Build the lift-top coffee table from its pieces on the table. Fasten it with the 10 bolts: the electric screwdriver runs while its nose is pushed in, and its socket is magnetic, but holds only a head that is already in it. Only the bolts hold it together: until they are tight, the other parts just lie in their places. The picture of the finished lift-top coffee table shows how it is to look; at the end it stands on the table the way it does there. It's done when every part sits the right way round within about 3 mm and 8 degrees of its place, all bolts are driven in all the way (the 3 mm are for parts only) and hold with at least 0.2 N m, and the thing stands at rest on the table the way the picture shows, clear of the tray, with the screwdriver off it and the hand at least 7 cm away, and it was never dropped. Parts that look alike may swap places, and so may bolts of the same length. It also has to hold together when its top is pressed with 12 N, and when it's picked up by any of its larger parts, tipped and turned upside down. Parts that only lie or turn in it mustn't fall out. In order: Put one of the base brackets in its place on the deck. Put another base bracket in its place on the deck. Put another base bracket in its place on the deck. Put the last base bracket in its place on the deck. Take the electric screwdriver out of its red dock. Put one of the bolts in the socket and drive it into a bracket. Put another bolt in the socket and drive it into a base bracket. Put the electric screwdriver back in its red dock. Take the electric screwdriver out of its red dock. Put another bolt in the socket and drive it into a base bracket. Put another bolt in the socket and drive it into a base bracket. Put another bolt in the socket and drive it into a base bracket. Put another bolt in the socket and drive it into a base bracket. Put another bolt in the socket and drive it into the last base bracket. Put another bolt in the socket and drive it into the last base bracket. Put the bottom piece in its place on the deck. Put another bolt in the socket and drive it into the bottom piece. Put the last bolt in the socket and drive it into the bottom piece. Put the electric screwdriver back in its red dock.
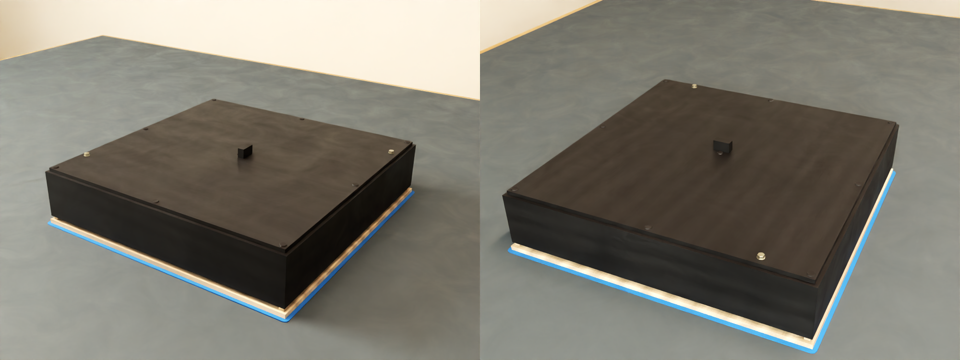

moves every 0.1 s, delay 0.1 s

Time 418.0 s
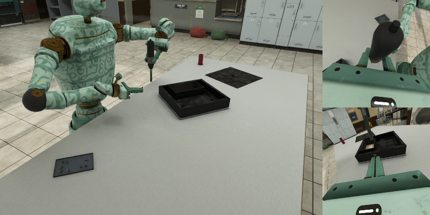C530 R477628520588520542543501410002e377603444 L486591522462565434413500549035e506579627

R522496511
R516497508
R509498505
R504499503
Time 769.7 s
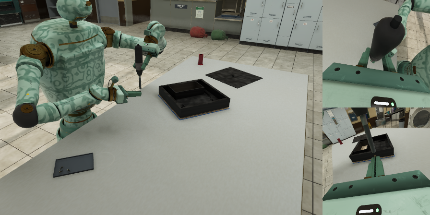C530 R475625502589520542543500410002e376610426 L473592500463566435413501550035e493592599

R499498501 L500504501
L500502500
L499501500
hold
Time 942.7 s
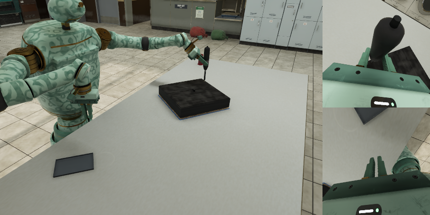C530 R421633457500600501400500499009e368582408 L572616587575565488484500401035e472596634

hold
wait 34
L499496500
L499492500
L499487500
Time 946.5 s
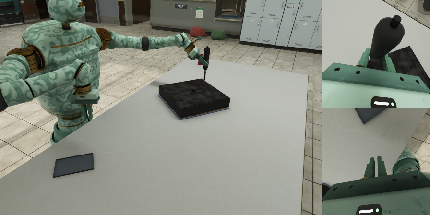C530 R421633457500600501400500499009e368582408 L572616587575565488484500401035e472596634

L499481500
L499477500
L499476500
L499479500
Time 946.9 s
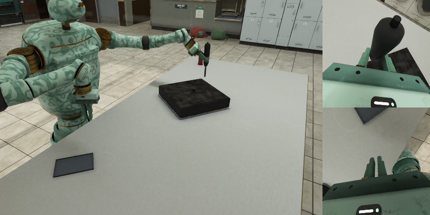C530 R421633457500600501400500499009e368582408 L572610587575565488484500401035e474594633

L499485500
L499491500501500499500
L500495500
L499497500500500500500
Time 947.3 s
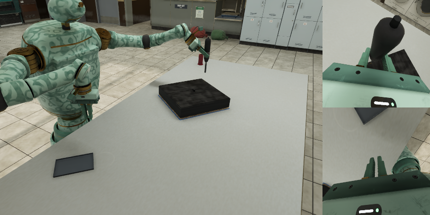C530 R421633457500600501400500499009e368582408 L572603587575565488484501401035e475592632

hold
L499498501
hold
B501506505
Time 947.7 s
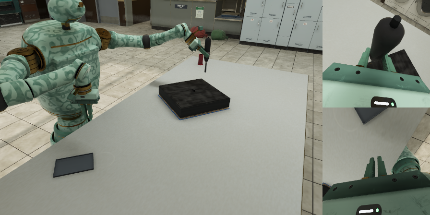C530 R421633457500600501400500499009e368582408 L572602587575565488484501401035e475592632

B502518515
B502531526
B503542535
R500499502 B504549540
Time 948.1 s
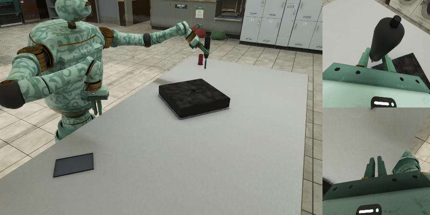C530 R432633469500600501400500493009e378582414 L575602607576565493490501400035e475592643

B504551542
B503548540
B503541534
B503530525
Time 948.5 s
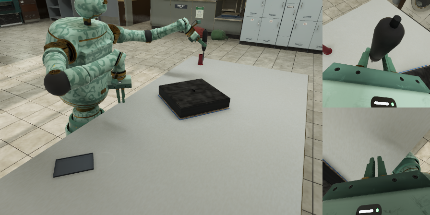C530 R453633498499600500402499481009e407582436 L578603652576565502502500400035e474592675

B502516514
B502510508
B505516514
B509529526
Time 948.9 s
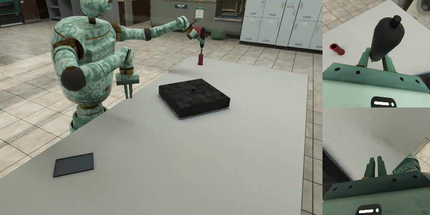C530 R460633507500600501403500476009e418582447 L578602667576565506507501400035e473592689

B513542536
B515549543
B515551545
B514547541
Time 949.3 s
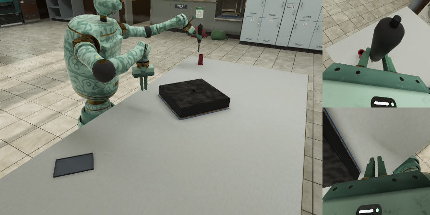C530 R479633535499600501406499465009e441582466 L578603708575565514519500402035e471592713

B512539534
B508527523
B504513511
hold
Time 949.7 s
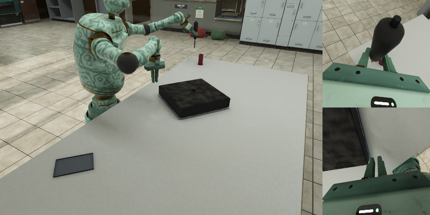C530 R491633558499600500410499457009e463582489 L574603739573565521527500404035e466592737

hold
hold
hold
hold
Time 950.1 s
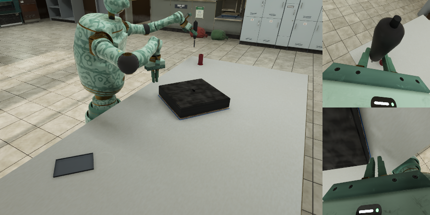C530 R491633558499600500410500457009e464582490 L574603739573565521527501404035e466592738

hold
hold
hold
hold
hold
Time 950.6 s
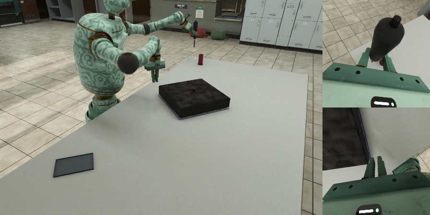C530 R491633557499600500410500457009e464582490 L574602739573565521527501404035e466592738

hold
L498498497
L496499492500501500500
L493500483500502500500
L491501473500504500500
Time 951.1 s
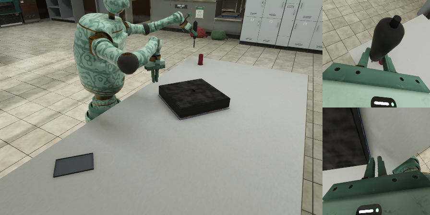C530 R491633557499600500410500457009e464582490 L573603736573565521527501404035e466592739

L488502464500505500500
L486502458500505500500
L486502458500505500500
L487502461499505500500
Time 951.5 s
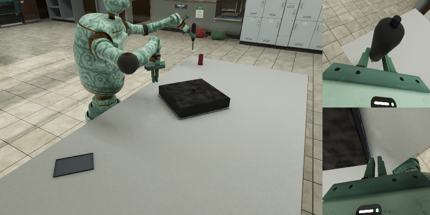C530 R491633557499600500410500457009e464582490 L568604720575565515520501402035e464593739

L490502470499504500500
L493501479500503500500
L496499488
L498498495
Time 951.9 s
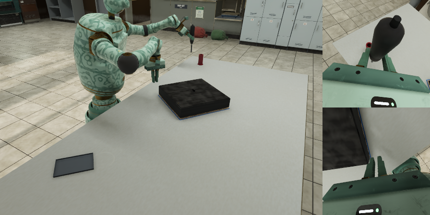C530 R491633557499600500410500457009e464582490 L564605708575565511515500401035e465595739

hold
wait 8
L500498500
L503498502
L508499505
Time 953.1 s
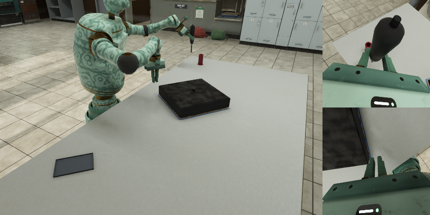C530 R491633557499600501410500457009e464582490 L564605708575565511514500401035e465595738

L515499508500501499500
L521499511
L526498514
L529498516
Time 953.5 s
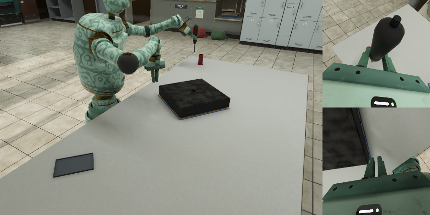C530 R491633557499600500410500457009e464582490 L572606712575565510514500401035e468596736

L528500516
L525502514
L518507510
L511513506500500499500
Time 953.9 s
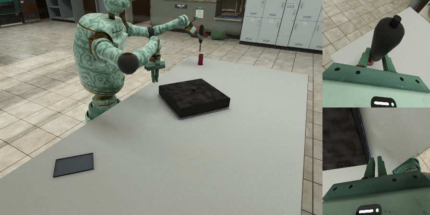C530 R491633557499600500410500457009e464582490 L585607719575565510514500401035e476597730

L504518503
L500523501
L499525500
L499526500
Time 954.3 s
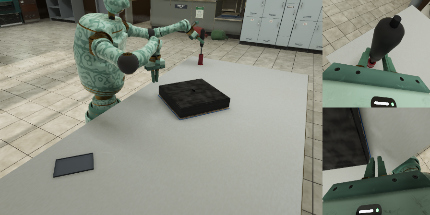C530 R491633557499600501410500457009e464582490 L587615720576564510514500401035e476600728

L499526500
L498524500
L498519499
L499515499
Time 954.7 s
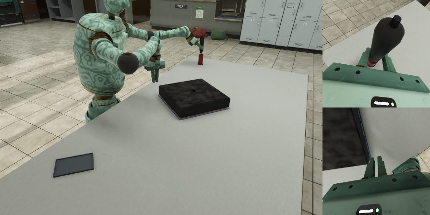C530 R491633557499600501410500457009e464582490 L587627720576564510513500401035e474604728

L499510499
L499506500
L499502500
L498501500
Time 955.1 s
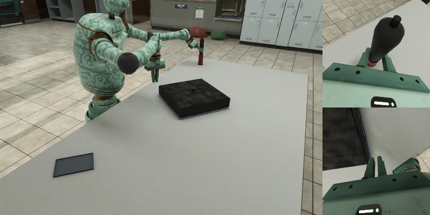C530 R491633557499600501410500457009e464582490 L587633720576564510513500401035e474607727

hold
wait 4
L498501500500500501529
hold
hold
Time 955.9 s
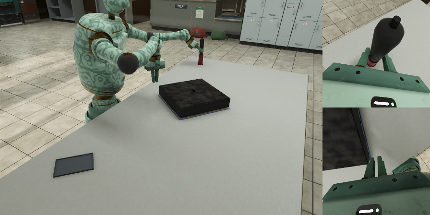C530 R491633557499600501410500457009e464582490 L587633720576564510514500401053e474607727

hold
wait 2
L499499500
L496499499
L493498499
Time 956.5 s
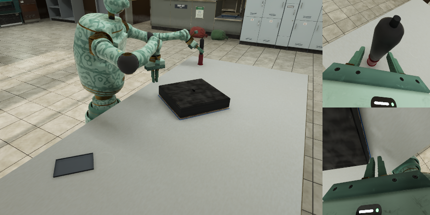C530 R491633557499600501410500457009e464582490 L587633720576564510514500401064e474607727

L487497498e490496510
L482496497
R499495500 L476494497
R499491500 L472492497
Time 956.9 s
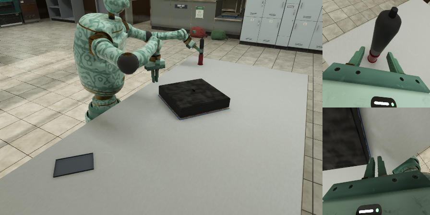C530 R491633557499600501410500457009e464582490 L581632719576564511514500401064e469606731

R500484500 L469487496
R500478500 L468484495
R499475500 L470483496
R499476500 L474485496
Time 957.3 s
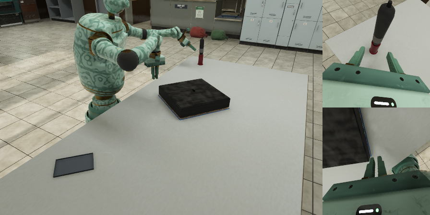C530 R491626557500600501410500457009e464577490 L568627717576564511514500401064e460601739

R500481500 L481489497
R500488500 L488492498
R500495499
hold
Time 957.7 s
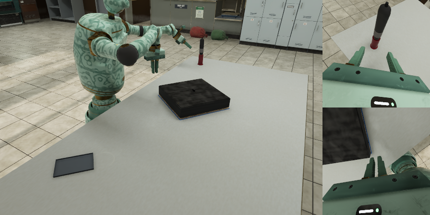C530 R491618557500600501410500457009e464572490 L560622716576564510514500401064e454596744

R500499500
L499499500
hold
R499500500
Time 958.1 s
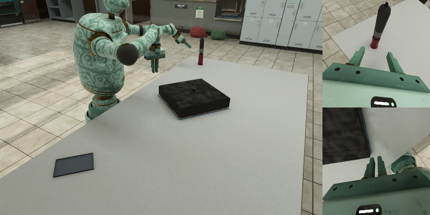C530 R491618557499600501410500457009e464572490 L559622716576564510513500401064e454596744

hold
hold
hold
hold
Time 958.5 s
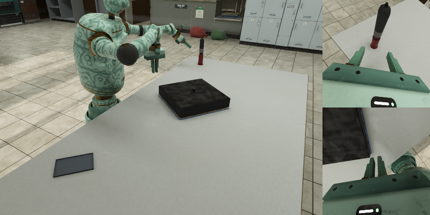C530 R491618557499600501410500457009e464572490 L559622716576564510513500401064e454596744

hold
hold
hold
hold
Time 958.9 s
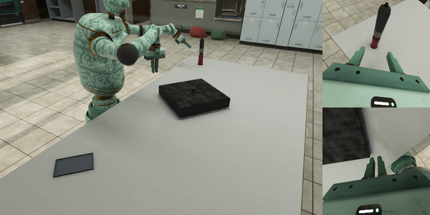C530 R491618557499600501410500457009e464572490 L559622716576564510513500401064e454596744

done
